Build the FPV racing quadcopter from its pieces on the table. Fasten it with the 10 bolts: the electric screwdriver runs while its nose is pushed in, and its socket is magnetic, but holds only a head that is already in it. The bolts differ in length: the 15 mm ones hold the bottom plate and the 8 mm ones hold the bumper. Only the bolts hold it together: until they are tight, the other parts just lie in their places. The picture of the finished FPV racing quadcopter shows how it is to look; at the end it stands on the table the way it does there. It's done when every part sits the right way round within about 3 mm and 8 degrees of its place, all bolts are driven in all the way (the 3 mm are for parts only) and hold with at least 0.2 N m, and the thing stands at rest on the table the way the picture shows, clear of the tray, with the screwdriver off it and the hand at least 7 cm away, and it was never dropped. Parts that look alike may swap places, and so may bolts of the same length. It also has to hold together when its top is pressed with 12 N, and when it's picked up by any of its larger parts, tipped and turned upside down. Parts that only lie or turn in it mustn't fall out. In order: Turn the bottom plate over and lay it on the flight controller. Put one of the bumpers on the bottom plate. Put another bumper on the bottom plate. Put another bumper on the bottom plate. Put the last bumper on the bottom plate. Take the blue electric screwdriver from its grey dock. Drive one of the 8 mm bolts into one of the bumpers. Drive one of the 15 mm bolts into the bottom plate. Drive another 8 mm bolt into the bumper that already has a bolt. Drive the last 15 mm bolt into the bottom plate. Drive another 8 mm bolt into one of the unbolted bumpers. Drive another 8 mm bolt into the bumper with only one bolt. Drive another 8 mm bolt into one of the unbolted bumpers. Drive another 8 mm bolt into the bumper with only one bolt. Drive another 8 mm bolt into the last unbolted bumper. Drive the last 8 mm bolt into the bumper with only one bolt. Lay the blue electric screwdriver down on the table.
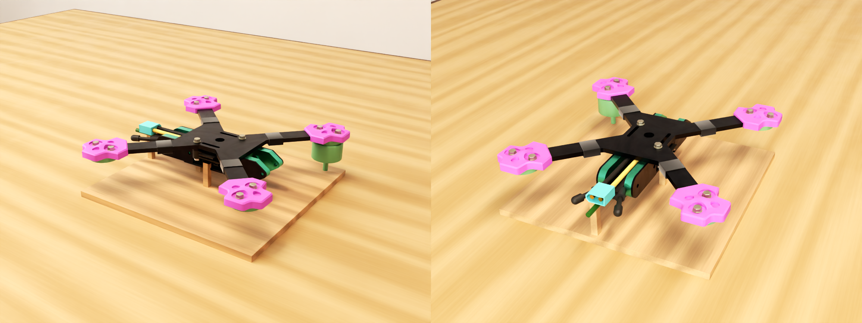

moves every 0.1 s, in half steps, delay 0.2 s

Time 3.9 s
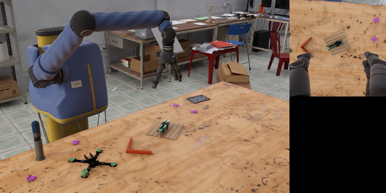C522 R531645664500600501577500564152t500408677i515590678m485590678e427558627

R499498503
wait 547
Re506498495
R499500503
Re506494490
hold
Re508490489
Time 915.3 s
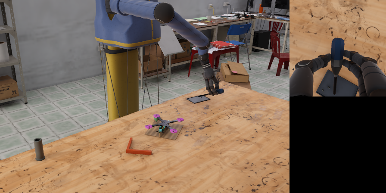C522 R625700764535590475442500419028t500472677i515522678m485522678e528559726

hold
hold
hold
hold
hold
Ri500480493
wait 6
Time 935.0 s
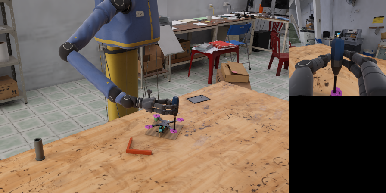C522 R540674640597502476476500403028t500472677i515522678m485522678e382619730

R498506505
hold
R500506504
hold
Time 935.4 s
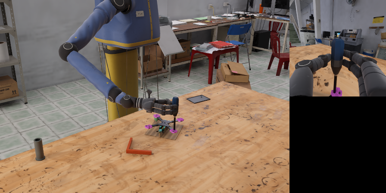C522 R539674641597502476476500403028t500472677i515522678m485522678e382619730

hold
hold
R501506506
R500508504i500480492
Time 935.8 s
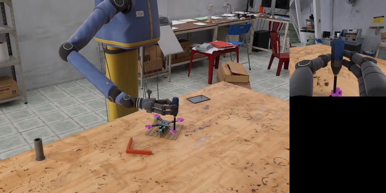C522 R539674640597502476476500403028t500472677i515522678m485522678e382619730

Rt500521493i500478491m500479492
R500506504t500522492m500480493
Rt500523491m500481493
Ri500480492
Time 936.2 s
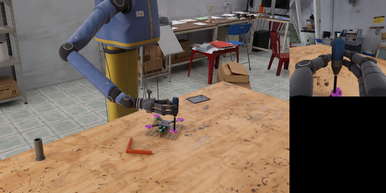C522 R540674640597502476476500403028t500472676i515523678m485522678e383619730

hold
hold
hold
hold
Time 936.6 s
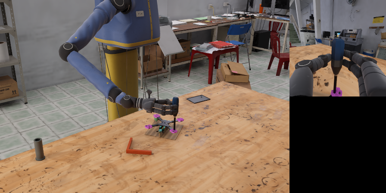C522 R540674640597502476476500403028t500472676i515523678m485522678e383619730

R506500504501500506500
R514496502504500513500
R528494498506500522500
R538494495508500530500
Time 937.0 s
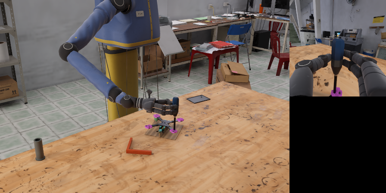C522 R541674640597506476476500403028t500472676i515523678m485522678e382617729

R545498492508500536500
R545502492509500538500
R543502493509500538500
R539500493508500534500
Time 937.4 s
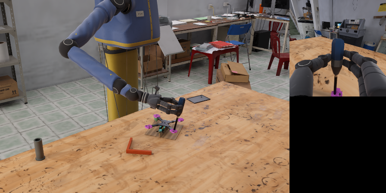C522 R550674638593529477476500403028t500472676i515523678m485522678e387610722

R532492493506500526500
R525484497504500518500
R521468497503500510500
R518462500e520484486
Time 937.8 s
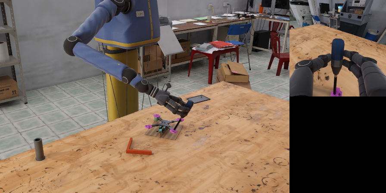C522 R556675636585548478475500403028t500472676i515522678m485522678e395606717

R510470502
hold
hold
hold
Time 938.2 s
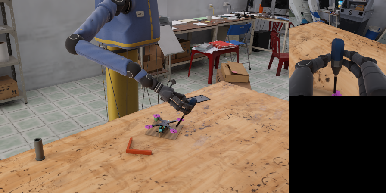C522 R559671636584549479475501403028t500472676i515522678m485522678e397603715

hold
hold
hold
hold
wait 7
